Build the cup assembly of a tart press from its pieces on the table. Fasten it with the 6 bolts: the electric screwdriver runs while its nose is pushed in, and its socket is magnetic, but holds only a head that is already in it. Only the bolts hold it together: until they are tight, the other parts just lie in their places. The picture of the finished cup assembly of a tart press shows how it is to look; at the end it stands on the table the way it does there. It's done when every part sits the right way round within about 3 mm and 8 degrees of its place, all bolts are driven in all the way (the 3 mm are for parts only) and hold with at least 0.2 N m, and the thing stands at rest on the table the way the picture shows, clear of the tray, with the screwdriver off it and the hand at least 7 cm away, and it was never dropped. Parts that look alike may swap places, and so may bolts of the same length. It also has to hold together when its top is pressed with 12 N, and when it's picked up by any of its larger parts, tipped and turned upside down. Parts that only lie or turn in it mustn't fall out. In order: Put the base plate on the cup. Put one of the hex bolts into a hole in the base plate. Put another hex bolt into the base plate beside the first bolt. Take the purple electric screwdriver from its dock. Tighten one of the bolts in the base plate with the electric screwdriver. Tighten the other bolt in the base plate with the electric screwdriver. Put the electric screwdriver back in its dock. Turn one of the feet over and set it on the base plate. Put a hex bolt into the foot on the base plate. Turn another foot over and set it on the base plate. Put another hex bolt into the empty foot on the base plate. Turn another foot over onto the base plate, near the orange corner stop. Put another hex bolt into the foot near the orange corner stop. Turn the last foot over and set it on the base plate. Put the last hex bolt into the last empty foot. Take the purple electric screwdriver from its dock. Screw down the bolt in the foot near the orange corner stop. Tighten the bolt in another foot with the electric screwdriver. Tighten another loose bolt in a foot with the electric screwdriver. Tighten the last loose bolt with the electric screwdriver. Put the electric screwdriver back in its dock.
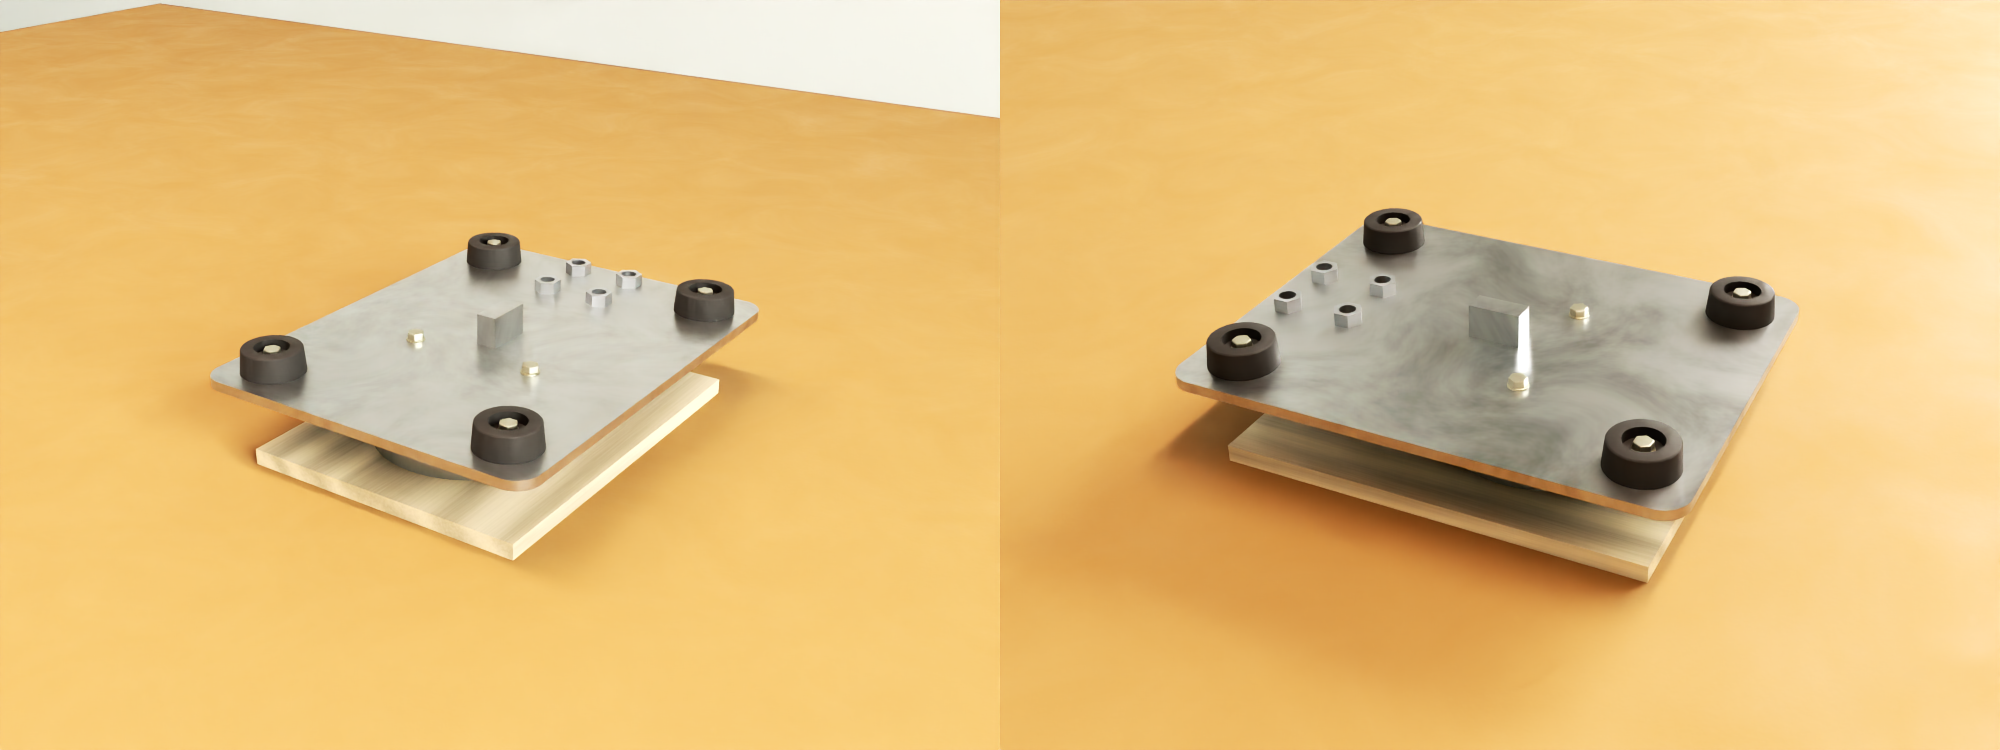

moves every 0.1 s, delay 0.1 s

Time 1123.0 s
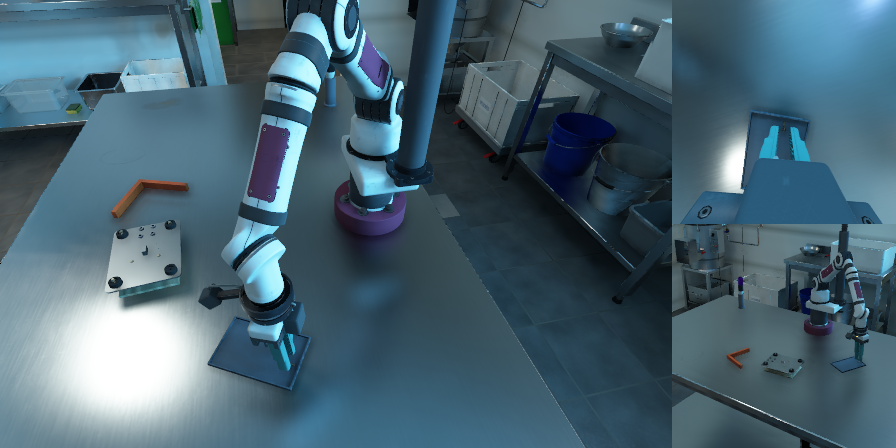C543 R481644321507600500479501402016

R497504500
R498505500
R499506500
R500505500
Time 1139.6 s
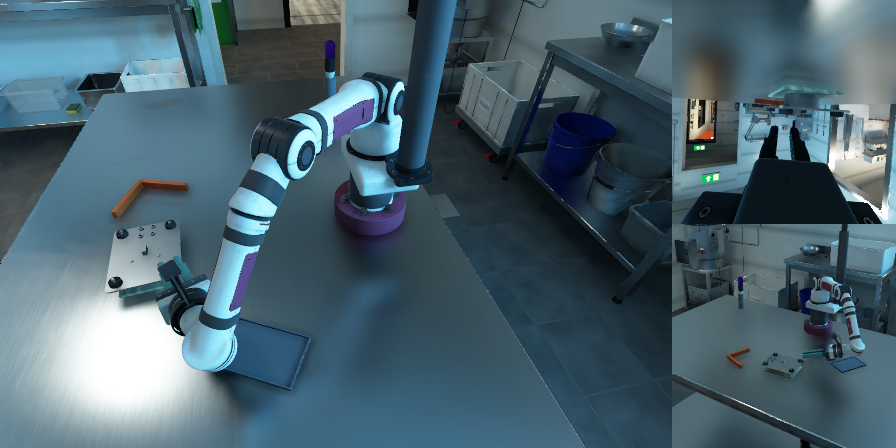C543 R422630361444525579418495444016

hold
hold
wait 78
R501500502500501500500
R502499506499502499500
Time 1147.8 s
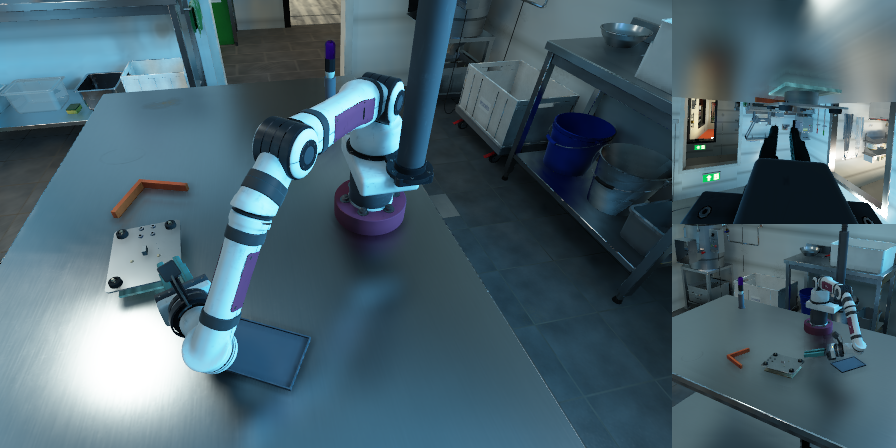C543 R423629360444525579417495444016

R505497513498505499540
R509495523495509498500
R513493532493513498500
R516490539492516497500
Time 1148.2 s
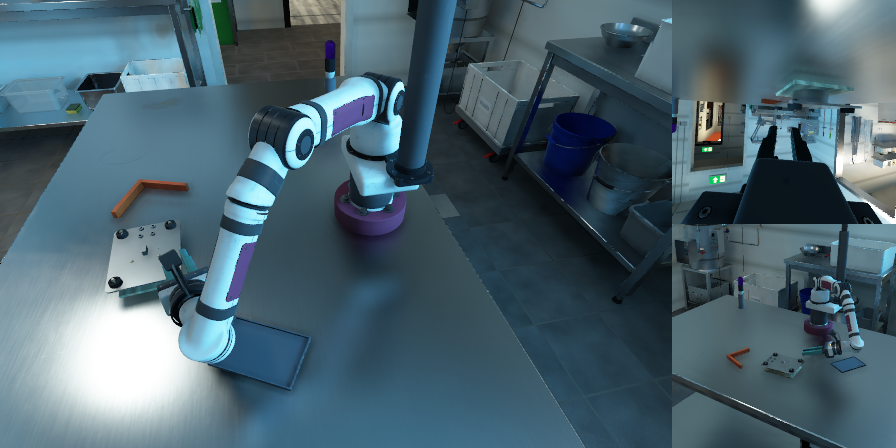C543 R425628366450529582414495450027

R519489542491517497500
R520489544490518497500
R521490545490519497500
R520490545490519497500
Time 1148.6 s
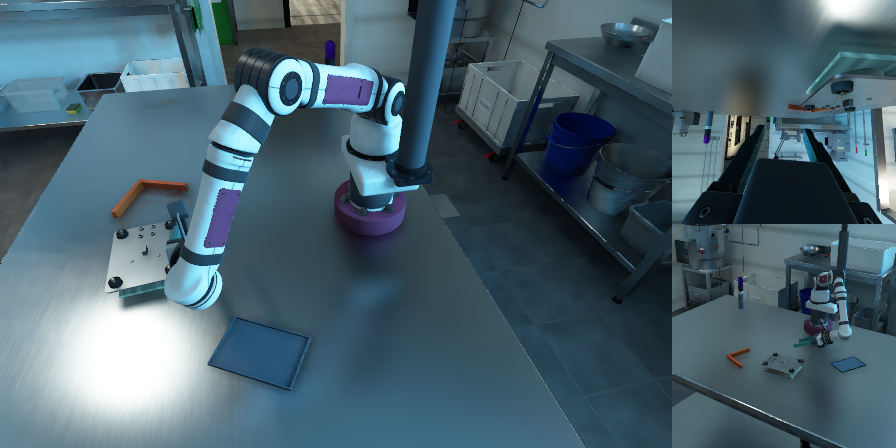C543 R432624383470541586405493470056

R519490545490518498500
R519491545489518499500
R518491544489518500500
R517491544490518500500
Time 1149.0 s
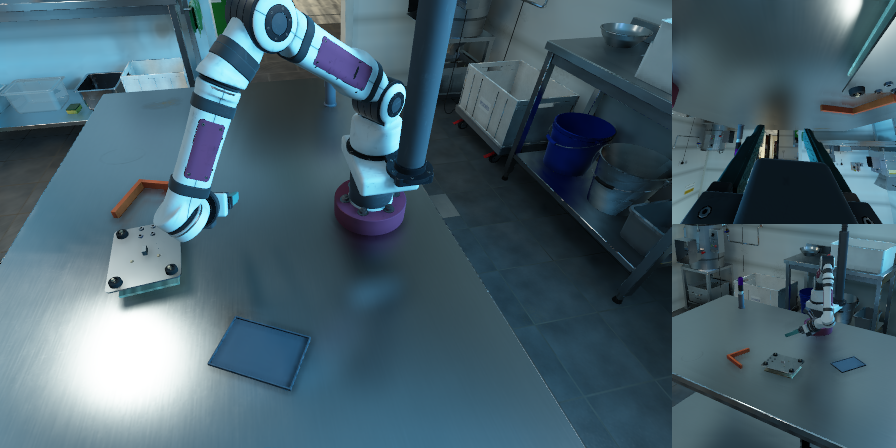C543 R439621402493555583400493496056

R517490544490518501500
R517490543490518502500
R516490543490517502500
R515490543490517503500
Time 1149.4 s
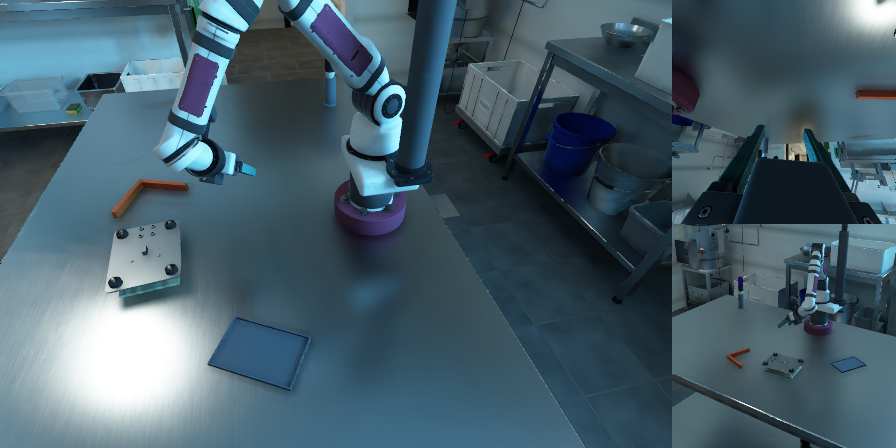C543 R446617420511568573403493522056

R515490543490517503500
R516490543490517504500
R516490542490517505500
R516489542491517506500
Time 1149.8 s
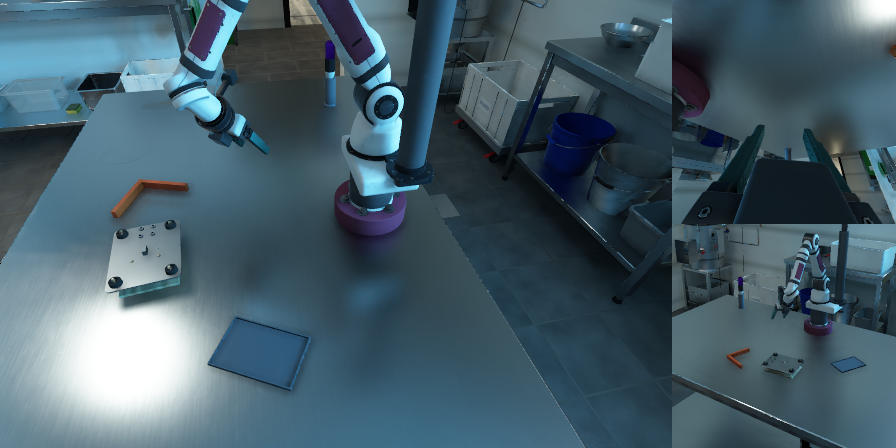C543 R453613438524579557411494545056

R515489543491516506500
R516490544492516506500
R515491544492516507500
R515490544493516508500
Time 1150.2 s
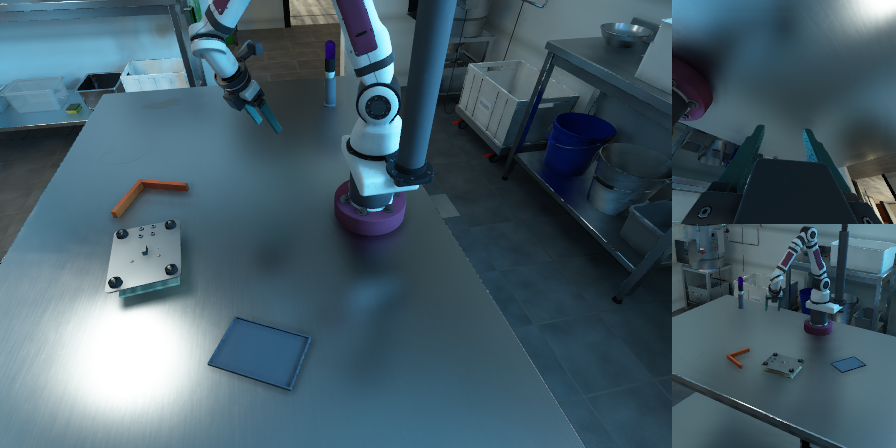C543 R459609455528588538425496566056

R515490544493516508500
R515491545494516508500
R514491545494516509500
R513491545495516509500
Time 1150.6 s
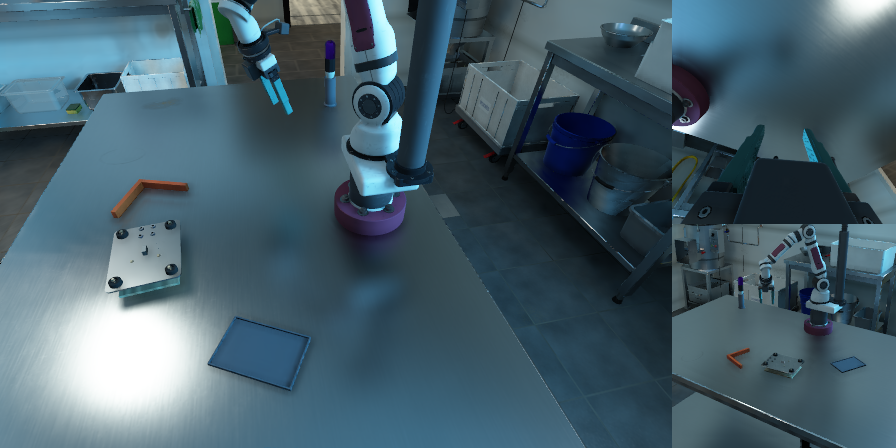C543 R466606473524595520443497582056

R512490546495516510500
R512491547496516510500
R512491547497516511500
R512491547497516511500
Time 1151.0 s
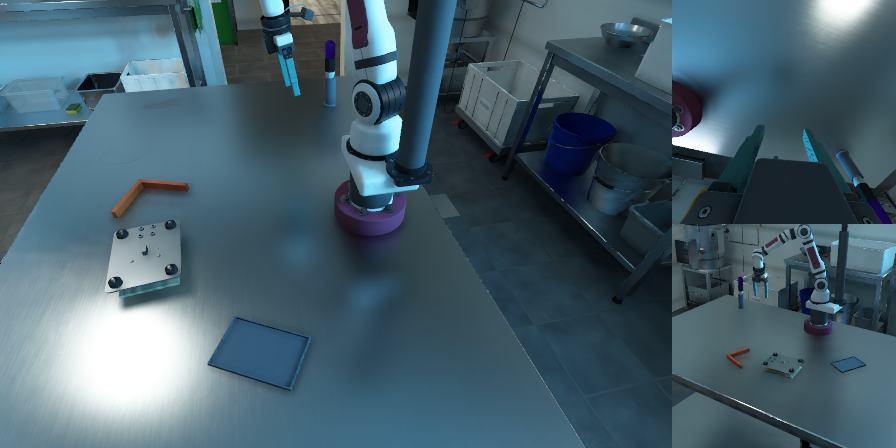C543 R471602491513599506463499593056

R513490548498516511500
R513490548498516511500
R513490548499516512500
R512490549500516512500
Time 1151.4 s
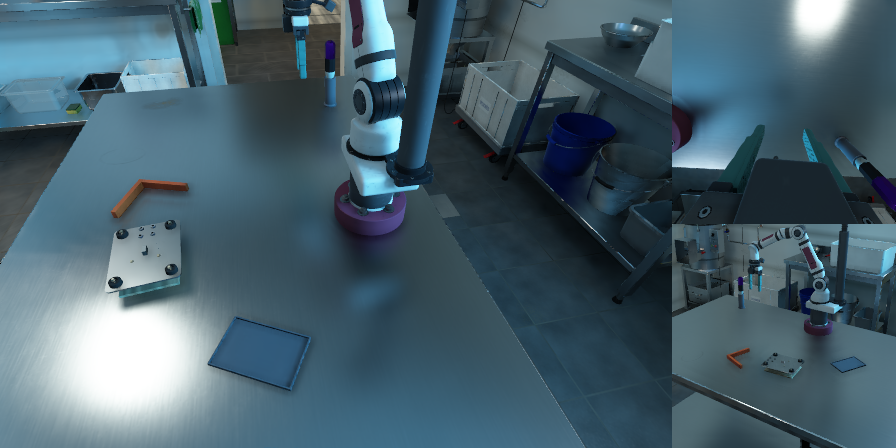C543 R475598510497600500486500599056

R512490550501516512500
R513491551502516512500
R514491551502516513500
R513490552503516513500
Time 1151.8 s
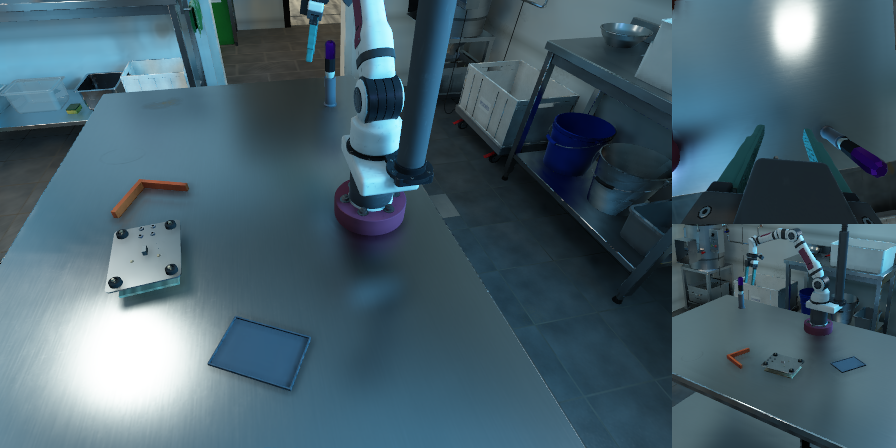C543 R480594530480598501509501600056

R512490553504517512500
R513491554504517512500
R513492552505516512500
R513494547505514511500
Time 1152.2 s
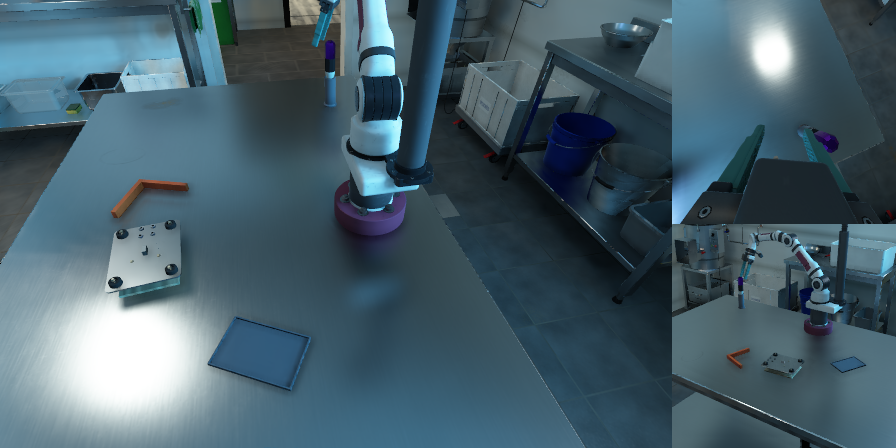C543 R485590552465593510531502595056

R511495538505512508500
R508497527504508506500
R505498517503505504500
hold
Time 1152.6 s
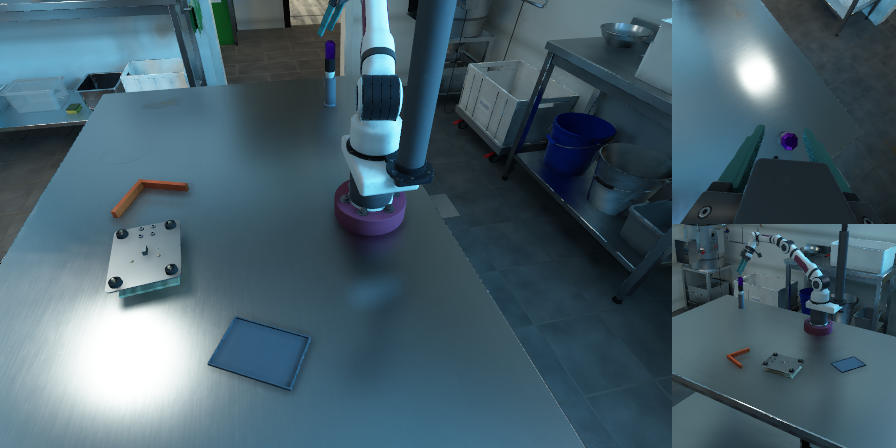C543 R490588567456588521546502589056

R500499503
hold
hold
hold
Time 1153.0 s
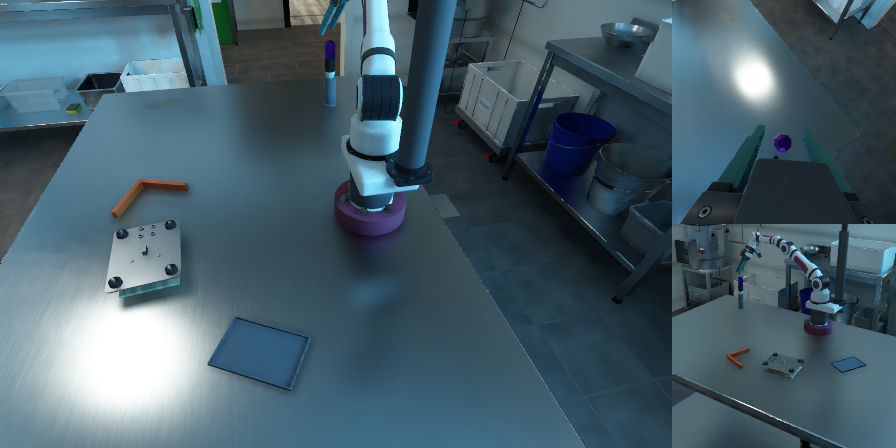C543 R490587569455587523548502588056

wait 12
R500502500
R500505500
R501511500
R501519500500501500500
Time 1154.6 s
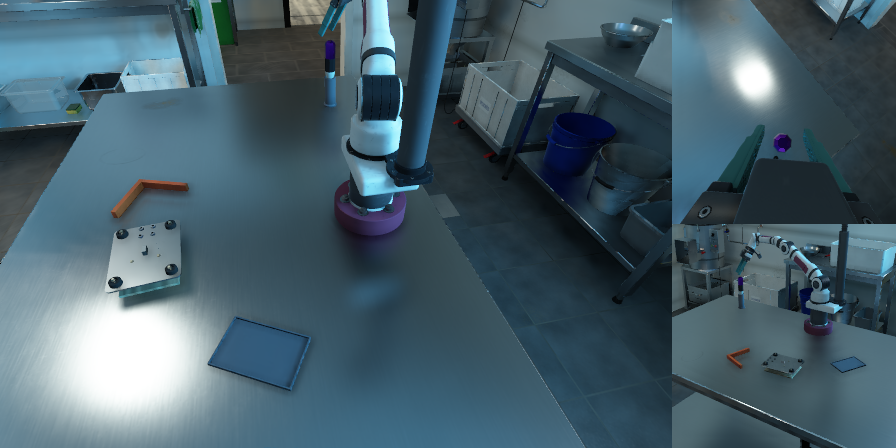C543 R490589569455587523548502588056

R501526500
R501530500500501500500
R501532500500502500500
R501532500
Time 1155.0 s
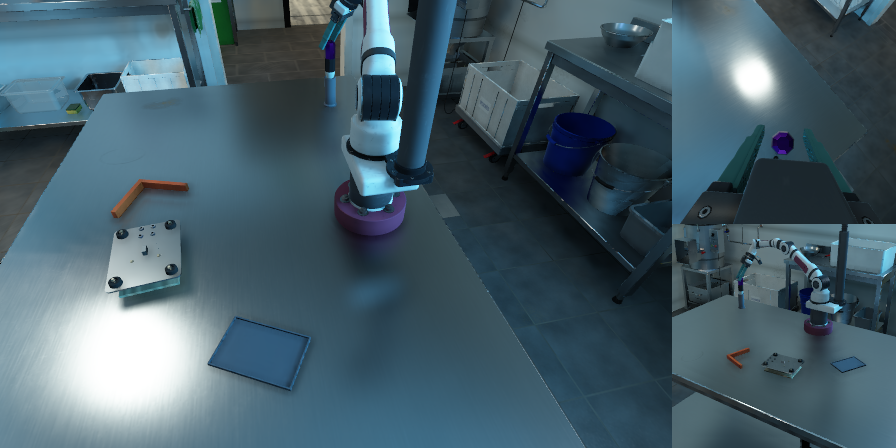C543 R490600569455586523549502587056

R501529500500502500500
R501526500500502499500
R500523500
R499518500500501500500
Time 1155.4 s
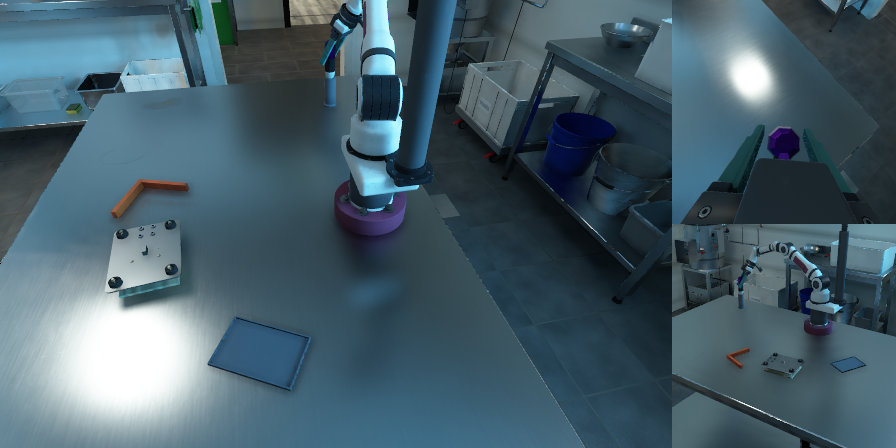C543 R491612569456587524551502586056

R499512500
R500508500
R500505500
hold
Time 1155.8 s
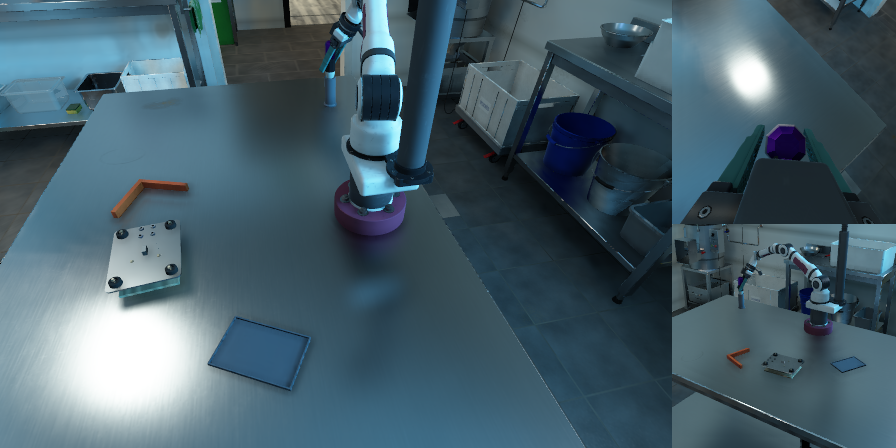C543 R490617569456586525552502586056

hold
R500500500500500500460
R500500500500500500460
R500500500500500500460
R500500500500500500460
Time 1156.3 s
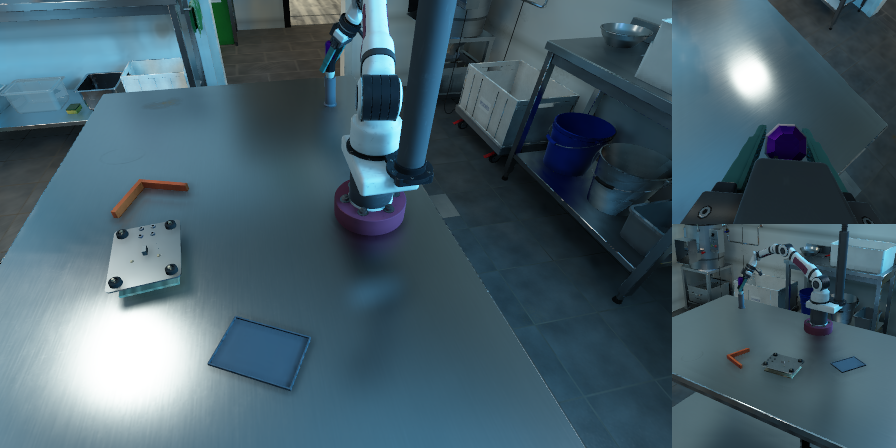C543 R490617569456586525552502586044

R500500501500500500490
R500500501500500500490
R500500501501500499490
hold
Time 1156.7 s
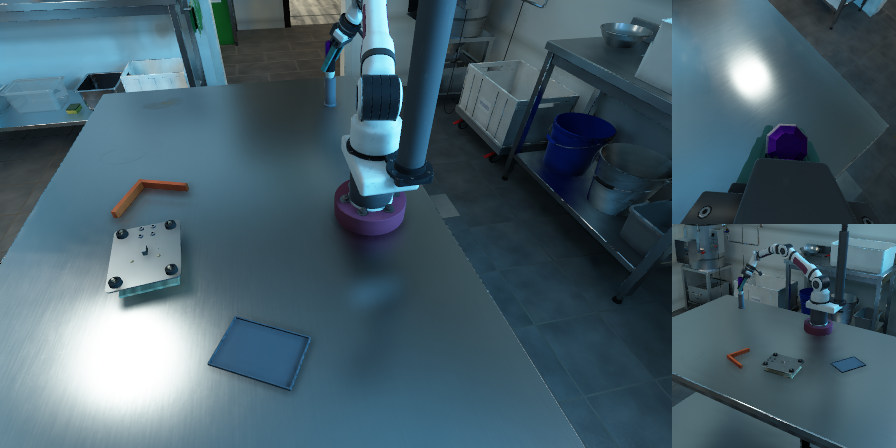C543 R490617569456587524552503586033

hold
R500500501500500500500
hold
hold
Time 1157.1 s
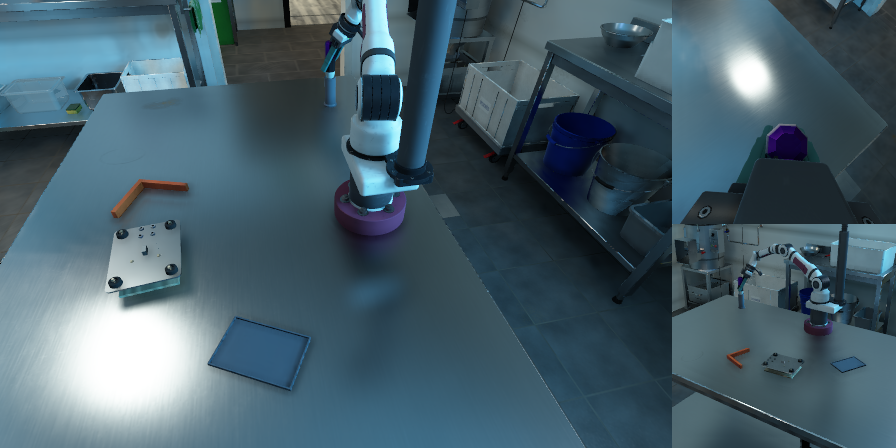C543 R490617569457587524552502586033

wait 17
R500499501
R500496500
R500490500
R500483499
R500475499
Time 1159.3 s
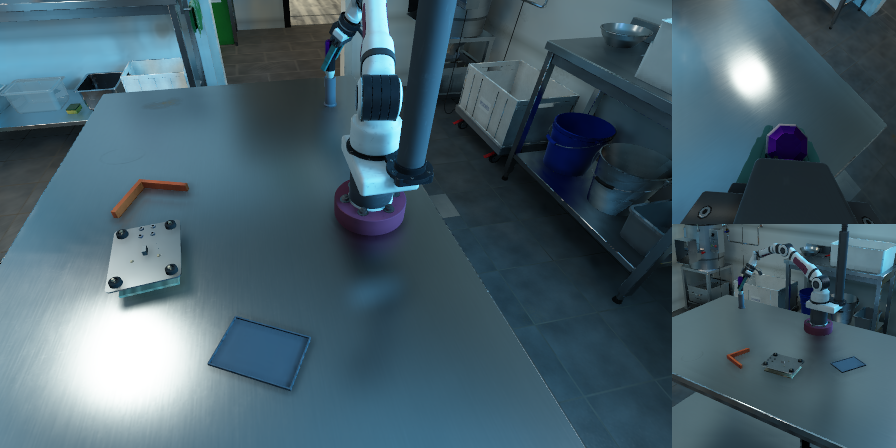C543 R490616569457587525552502586033

R500467499
R499462499
R498457499
R496460495499500500500
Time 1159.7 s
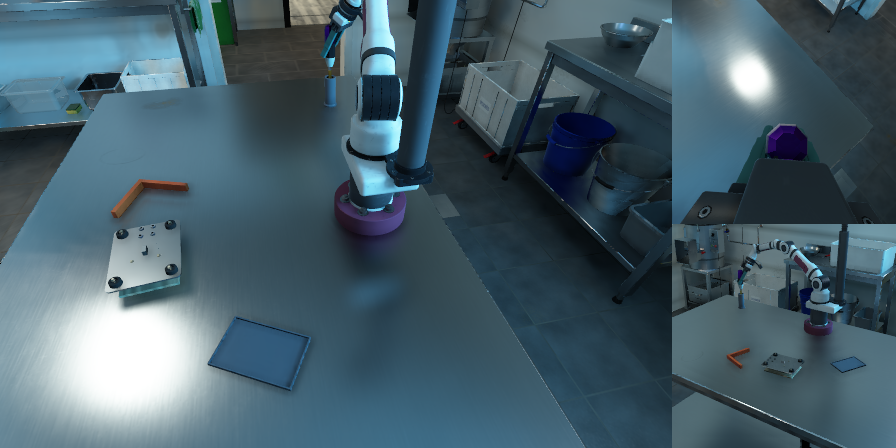C543 R490603568457587525552502585033

R493466488498500499500
R489476477497501498500
R484486466495501497500
R479495458495501496500
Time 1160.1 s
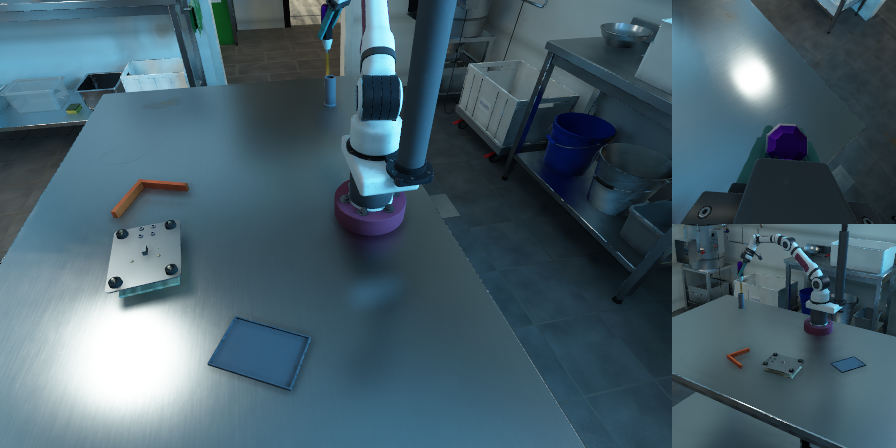C543 R488590564458588523553502585033

R476502454494501495500
R475505451494501494500
R475505450495501494500
R475504450496501494500
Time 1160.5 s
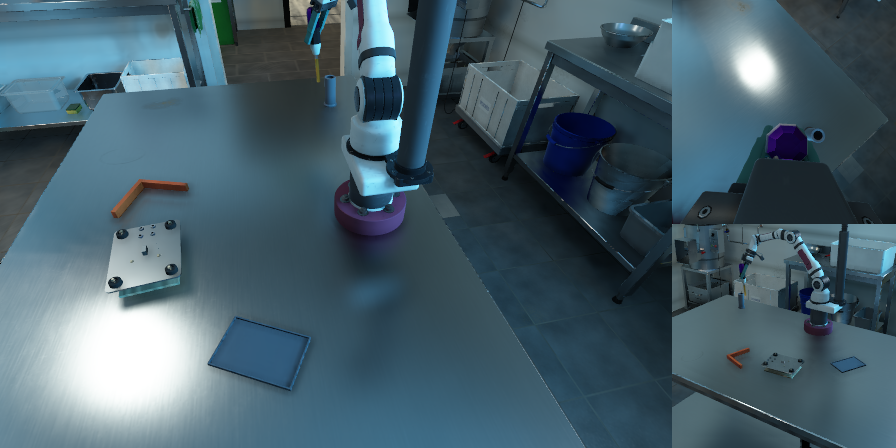C543 R478590545465592519555504584033

R475505450497501495500
R476506450498501495500
R476505449499501495500
R476504449499500496500
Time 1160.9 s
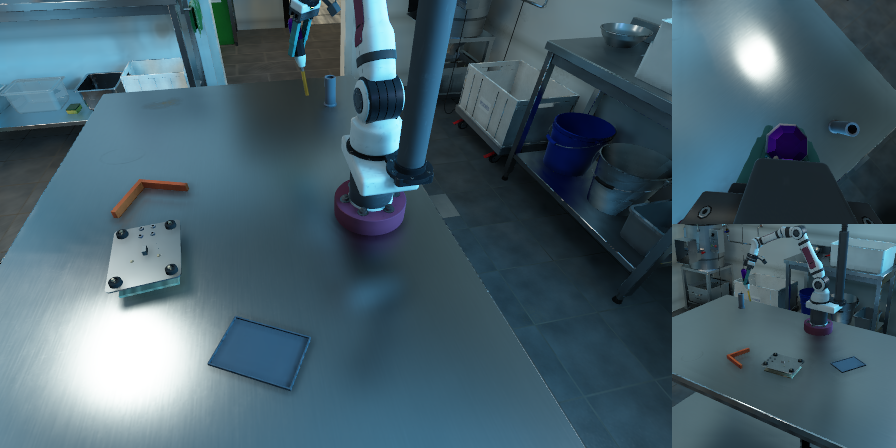C543 R468592525473595517557502582033

R476503450500500497500
R476503451500500497500
R476503451501500497500
R475504451501499498500
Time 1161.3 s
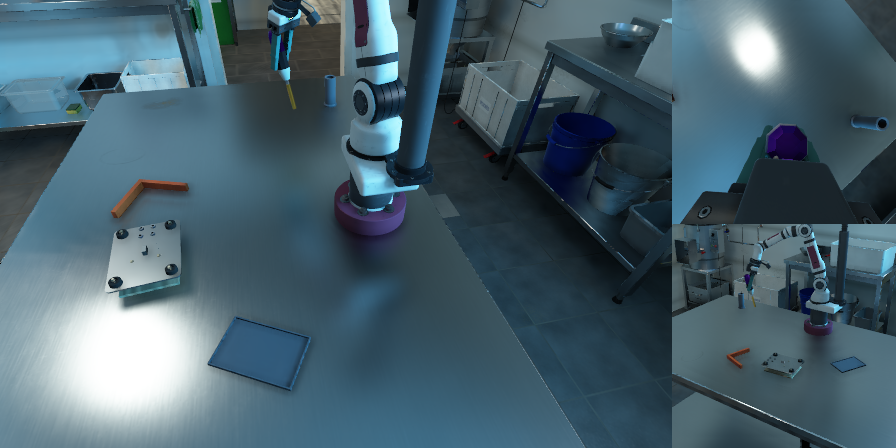C543 R459594505478596519558497582033

R475503451502499499500
R475503451502499500500
R475503450502498501500
R475504450502498501500
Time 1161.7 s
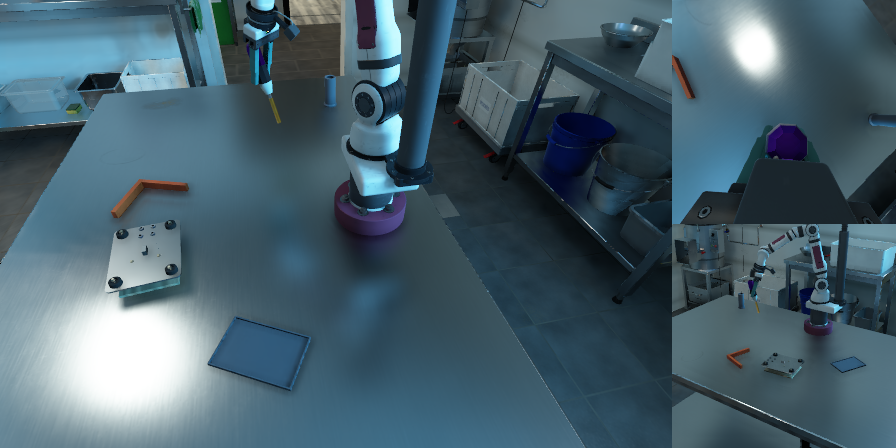C543 R449595485481595523557492582033

R474503450502497502500
R473503450501497502500
R472503450501497503500
R472502450501497504500
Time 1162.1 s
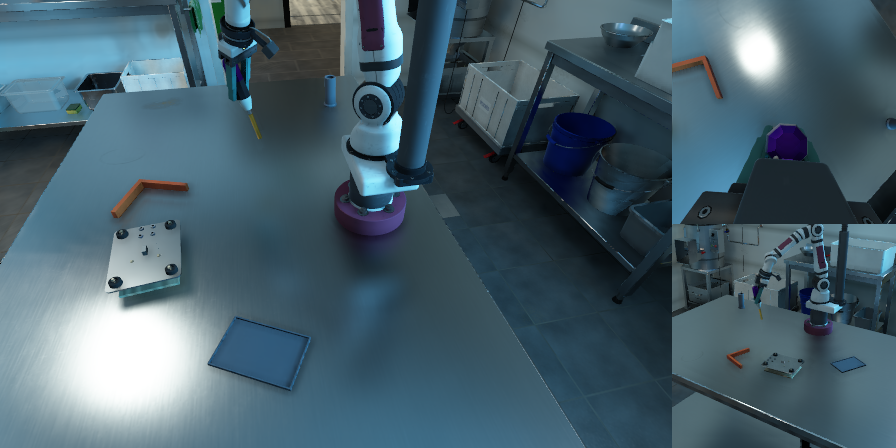C543 R438597465478594527555489583033

R472502450501496504500
R472502451501495504500
R472502451500495505500
R472502451499495506500
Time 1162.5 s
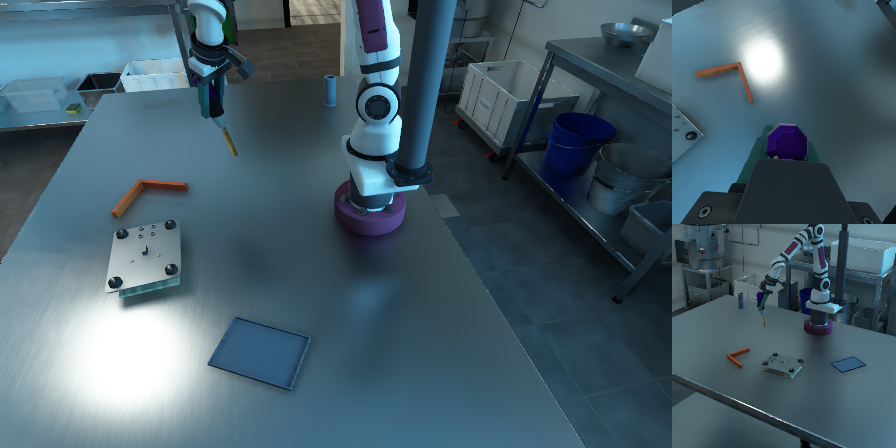C543 R427597445472592529552489585033

R470502452499494506500
R471503452498494506500
R472503451498494506500
R473503451497493505500
